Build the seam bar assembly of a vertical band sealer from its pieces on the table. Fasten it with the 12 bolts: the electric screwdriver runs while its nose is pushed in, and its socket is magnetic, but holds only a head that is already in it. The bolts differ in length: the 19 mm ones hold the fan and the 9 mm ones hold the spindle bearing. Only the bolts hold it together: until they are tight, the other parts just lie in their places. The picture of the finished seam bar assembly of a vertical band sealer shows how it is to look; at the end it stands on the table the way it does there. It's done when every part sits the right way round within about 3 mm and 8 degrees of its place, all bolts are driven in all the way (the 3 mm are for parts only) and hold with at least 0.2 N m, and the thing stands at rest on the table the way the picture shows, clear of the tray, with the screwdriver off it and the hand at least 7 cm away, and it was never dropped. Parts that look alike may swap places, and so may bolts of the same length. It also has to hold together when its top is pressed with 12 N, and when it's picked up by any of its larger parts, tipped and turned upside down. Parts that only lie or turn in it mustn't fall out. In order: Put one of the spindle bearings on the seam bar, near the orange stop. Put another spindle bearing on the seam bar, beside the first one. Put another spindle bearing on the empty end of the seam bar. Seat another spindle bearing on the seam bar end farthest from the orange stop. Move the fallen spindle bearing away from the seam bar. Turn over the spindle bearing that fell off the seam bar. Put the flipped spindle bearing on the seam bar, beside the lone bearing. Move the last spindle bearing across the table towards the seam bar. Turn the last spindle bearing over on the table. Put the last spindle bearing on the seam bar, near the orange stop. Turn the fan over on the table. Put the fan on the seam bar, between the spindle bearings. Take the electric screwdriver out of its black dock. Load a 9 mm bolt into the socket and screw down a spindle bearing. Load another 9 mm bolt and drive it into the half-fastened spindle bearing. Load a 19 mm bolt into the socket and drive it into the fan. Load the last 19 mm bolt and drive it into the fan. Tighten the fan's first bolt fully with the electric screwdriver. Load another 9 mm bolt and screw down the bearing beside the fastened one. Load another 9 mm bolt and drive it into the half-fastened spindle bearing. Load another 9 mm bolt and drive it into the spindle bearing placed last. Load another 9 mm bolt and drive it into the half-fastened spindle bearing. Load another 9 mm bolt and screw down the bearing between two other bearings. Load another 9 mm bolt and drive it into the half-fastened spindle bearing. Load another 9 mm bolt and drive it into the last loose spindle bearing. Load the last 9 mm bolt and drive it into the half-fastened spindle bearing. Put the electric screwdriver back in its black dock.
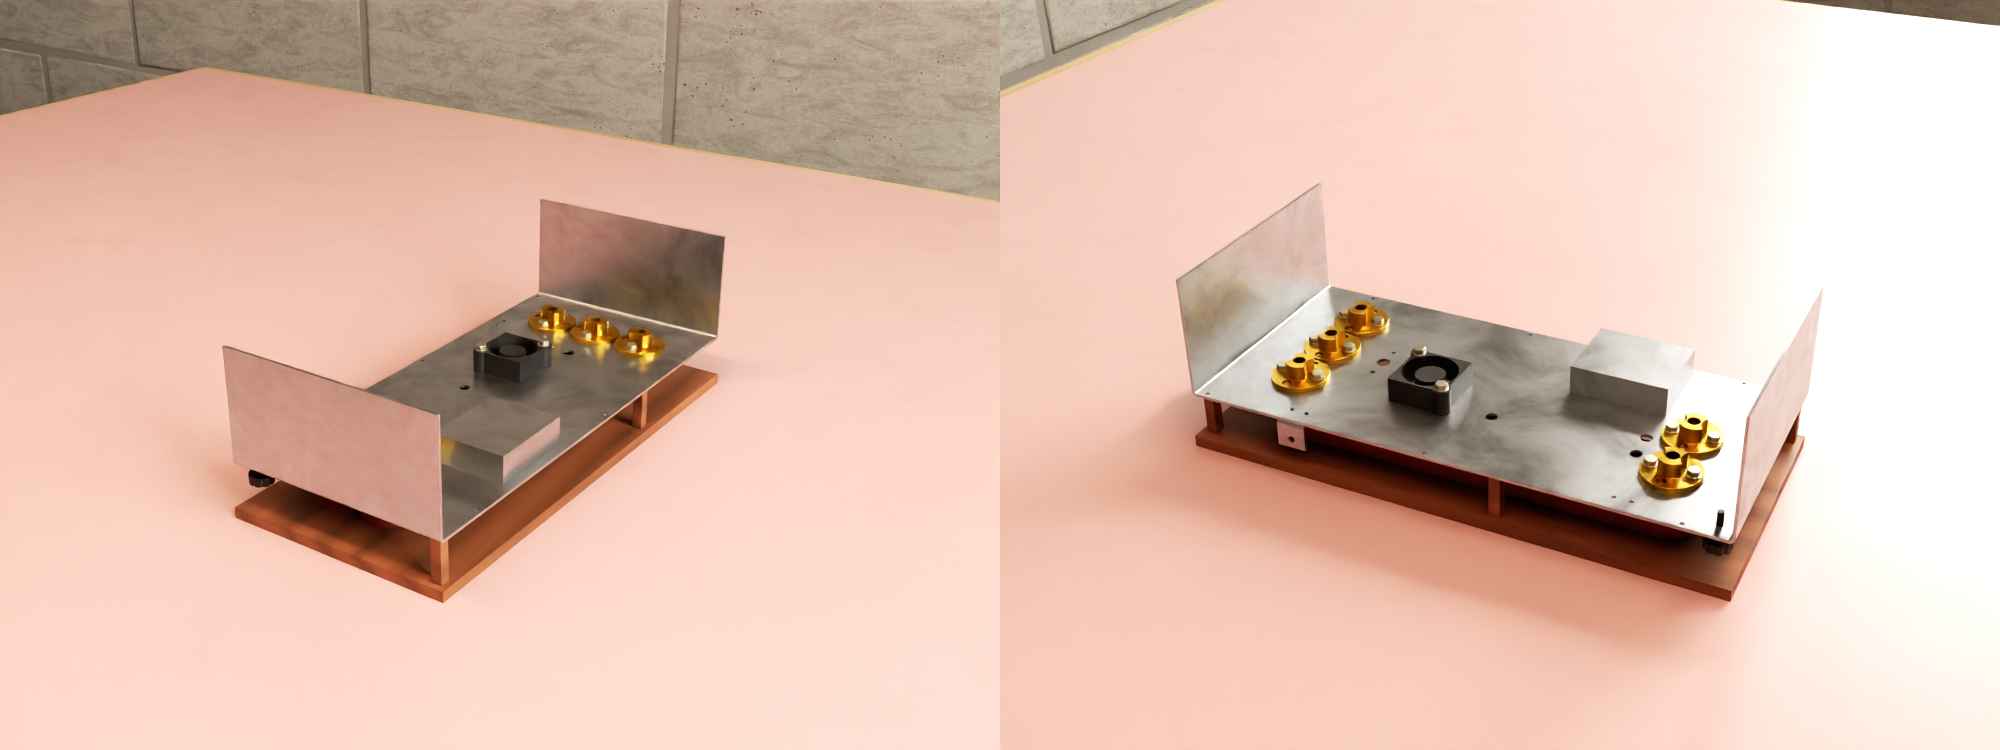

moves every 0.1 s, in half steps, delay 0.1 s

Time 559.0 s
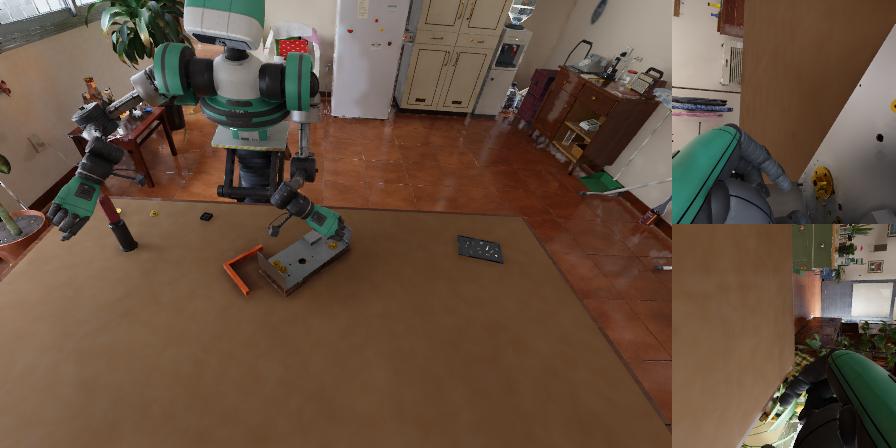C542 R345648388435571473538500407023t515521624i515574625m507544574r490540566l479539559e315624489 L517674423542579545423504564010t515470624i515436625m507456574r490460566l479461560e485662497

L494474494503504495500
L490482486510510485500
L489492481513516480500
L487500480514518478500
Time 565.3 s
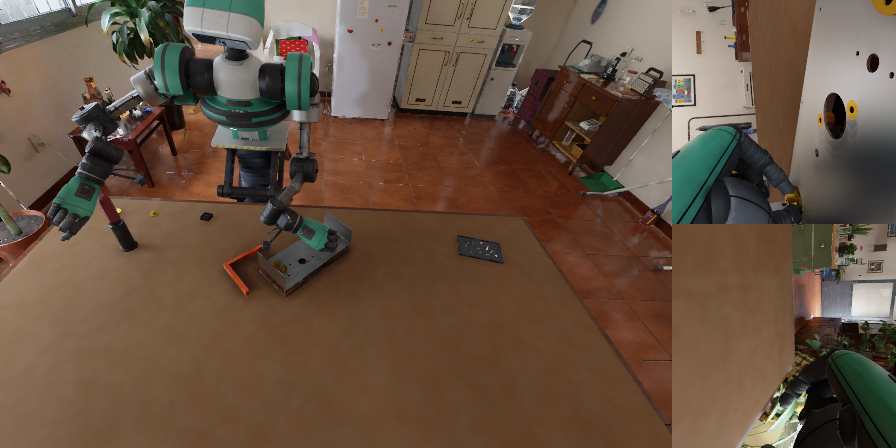C542 R344648388435571473538500407023t515521624i515574625m507544574r490540566l479539559e315624489 L514680418559566547432508573000t513464624i516442625m506456572r490460564l479461558e485662496

L502504501500500500500m500500497r500500497l501499498
Lm500500497r500500497l500500498
Li501509497m500500497r500500497l500500498
Li501508497m500500497r500499497l500500498
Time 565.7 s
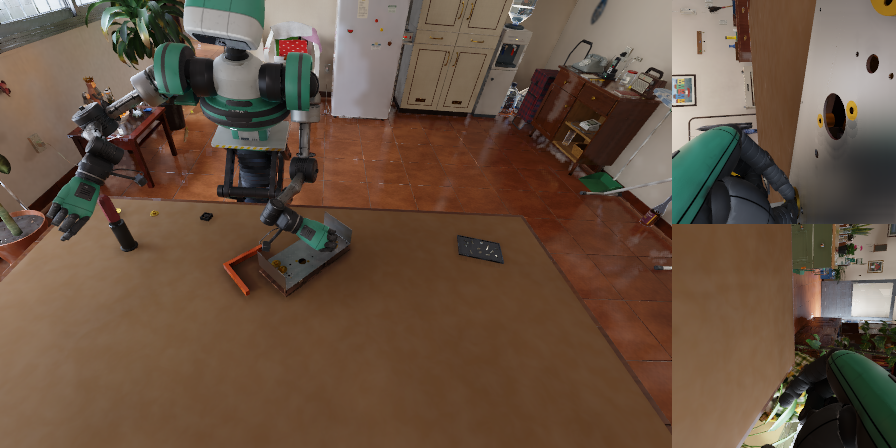C542 R345648388435571473538500407023t515521624i515574625m507544574r490540566l479539559e315624489 L514680418559566547432509573000t514459622i517448623m507456569r490460560l479461555e485662496

Lm500500497l500499498
Lm500500497r500499498l500499498
L502504501m500500497
Lm500499498r499499499l500499499
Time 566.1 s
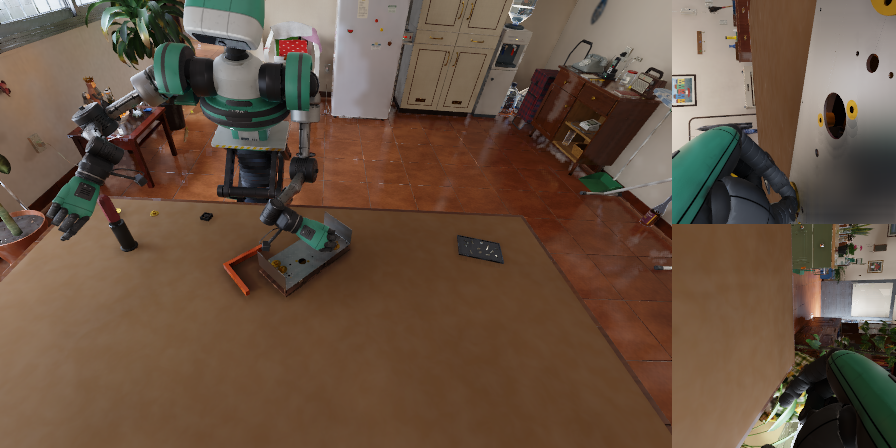C542 R344648388435571473538500407023t515521624i515574625m507544574r490540566l479539559e315624489 L514680418559566546432509573000t515457621i517449623m507456565r490459557l479460552e485662496

Lt502497500i501503499m500499500
Lt501504501i499496501m500501505r500501504l500501503
Lt500511502i498488502m499502508r500500507l500501505
Lt501513502i498487502m499500506r500500507l500501505
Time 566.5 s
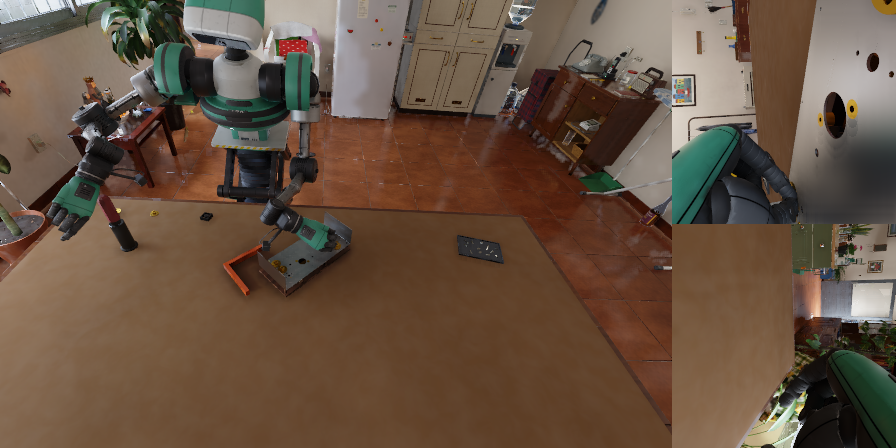C542 R344648388435571473538500407023t515521624i515574625m507544574r490540566l479539559e315624489 L514680418559566546432509573000t514459622i517447624m507456567r490459559l479460554e485662496

Lt501512502i499490501m500500506r500501505l500501505
Lt502509502
Lt503507502
hold
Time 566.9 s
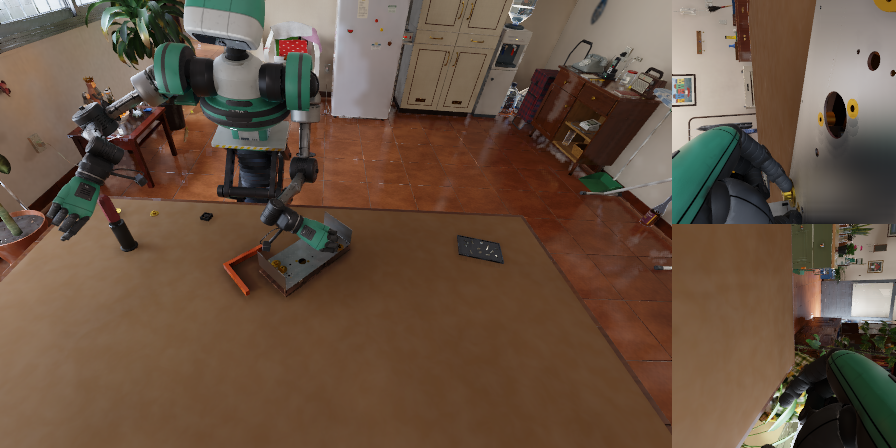C542 R345648388435571473538500407023t515521624i515574625m507544574r490540566l479539559e315624489 L514680419559566547432509573008t513469624i515436625m507457574r490460566l479461559e485662496

L500500500t504503501
L500496500
L500490500t505501500
L500482500t504500500
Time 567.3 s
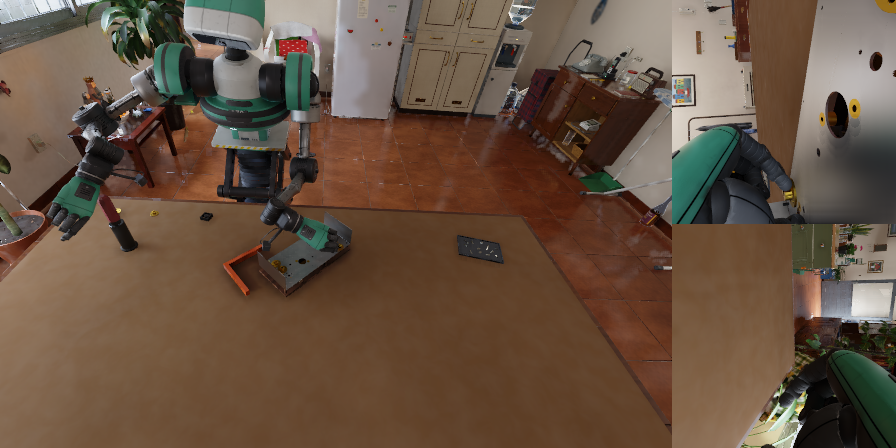C542 R345648388435571473538500407023t515521624i515574625m507544574r490540566l479539559e315624489 L514680419559566547432508573012t514473625i515435625m507457574r490460566l479461560e485662496

L500474500t502499499i500501500
L499470502t499498499
L499478502t498498500
L499488502
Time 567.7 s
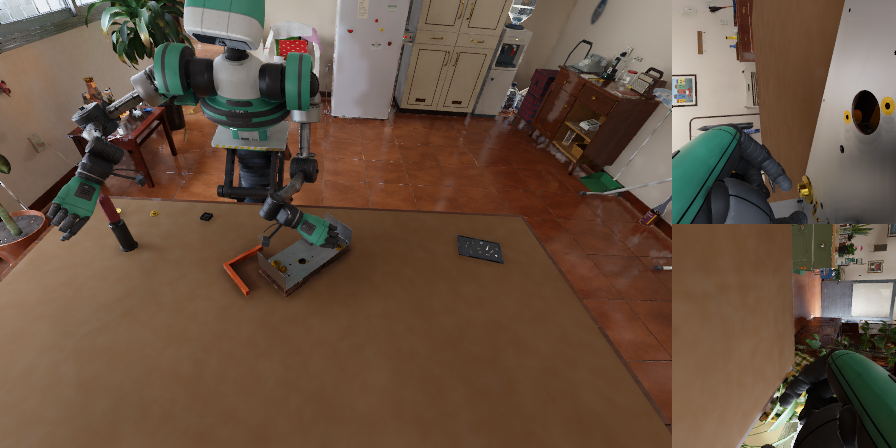C542 R345648388435571473538500407023t515521624i515574625m507544574r490540566l479539559e315624489 L514675419559566546432508573010t516472624i515436625m507457574r490460566l479461560e485662496

hold
hold
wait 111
L503492499500498500500t500499499i500499500
L507476500499496502500t500492498i500505499m500500499r500500499l500500499
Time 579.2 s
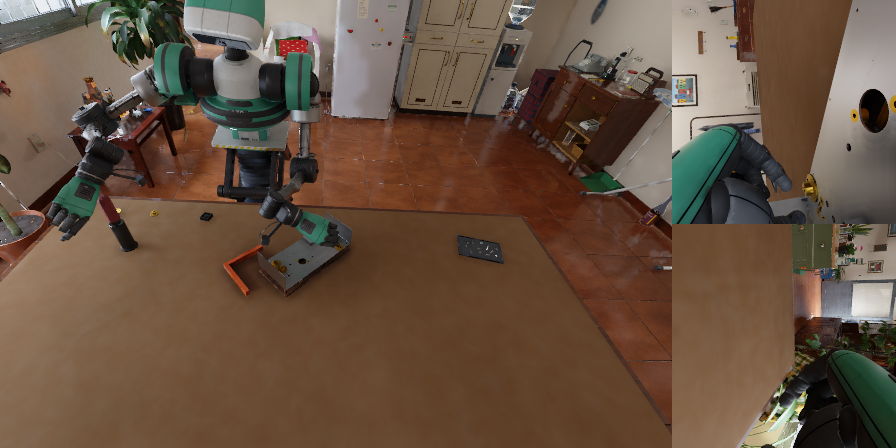C542 R345648388435571473538500407023t515521624i515574625m507544574r490540566l479539559e315624489 L514674419559566547432508573009t515471625i515436625m507457574r490460566l479461560e485662495

L518470498497488505500t501485495i502513496m500500497r500500497l500500498
L532478495496478509500t502478492i503521492l501500497
L534498496496476509500t502481493i503518493m500500497r500500497
L524516497497484508500t501489496i502510496m500500497r500500497l501499497
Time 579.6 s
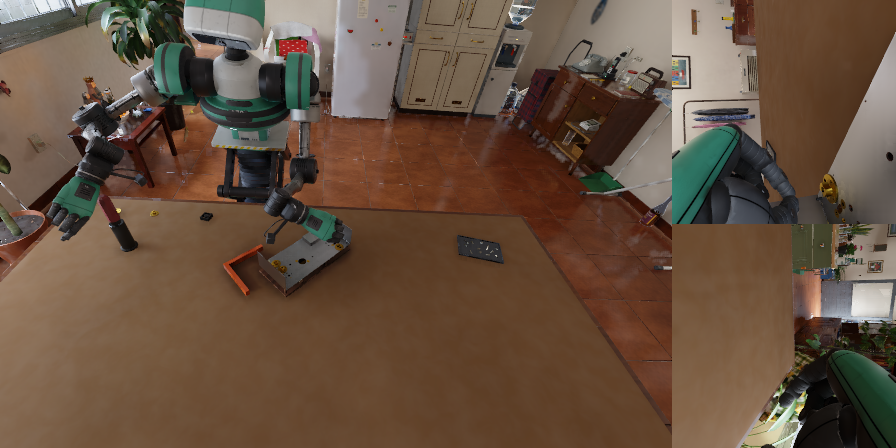C542 R345648388435571473538500407023t515521624i515574625m507544574r490540566l479539559e315624489 L518670418551569551425507565000t516457620i517447622m507457571r490460563l479461557e486660492

L510522499t501491497i501508497m500500497r500500497
Lt499511503i498491503m499500504r500499504l499500503
L500504500r500499504l499499504
Lr500499504l500500503
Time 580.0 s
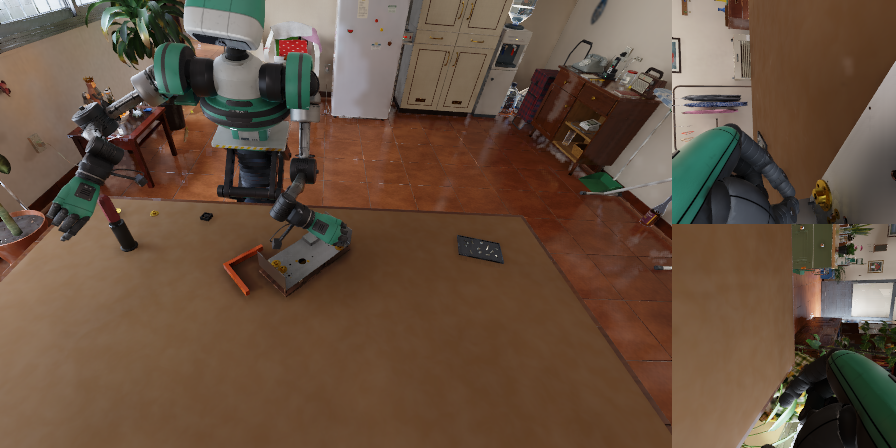C542 R345648388435571473538500407023t515521624i515574625m507544574r490540566l479539559e315624489 L520673418546571553422505562000t515461622i516443624m506457572r490460563l479461557e485659490

Lt500504501r500500502l500500502
Ll500501501
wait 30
L500502500
L500510500
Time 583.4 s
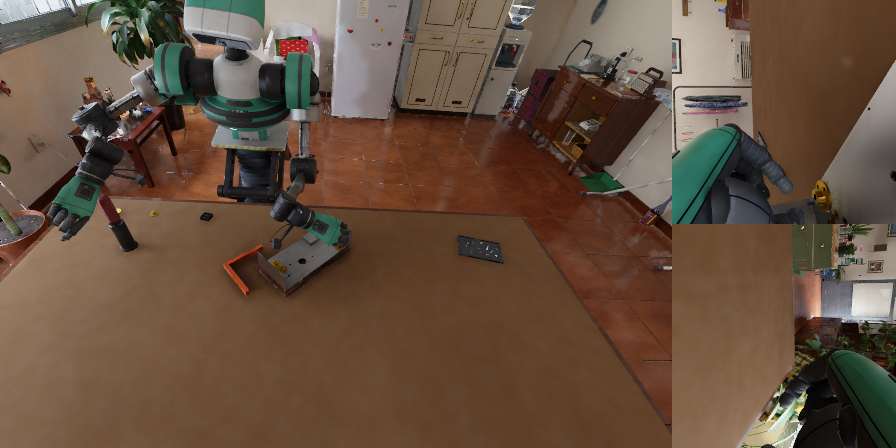C542 R345648388435571473538500407023t515521624i515574625m507544574r490540566l479539559e315624489 L520673418547571553422505562006t515468624i515439625m506457574r490459566l479461560e485659490

L499518502
L500520500500502500500
L500516500
L500514500498502499500
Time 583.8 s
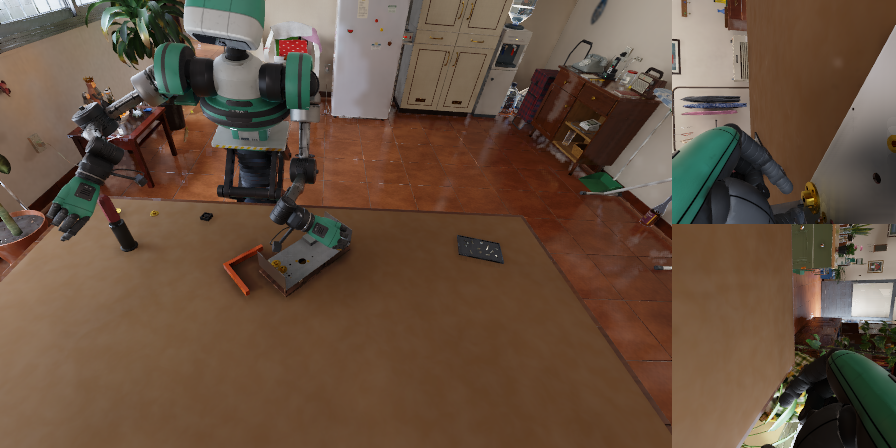C542 R345648388435571473538500407023t515521624i515574625m507544574r490540566l479539559e315624489 L520677418547571552422505563006t515468624i515439625m506457574r490459566l479461560e485659491

L501512503
L502510501
L500508500
L500506500
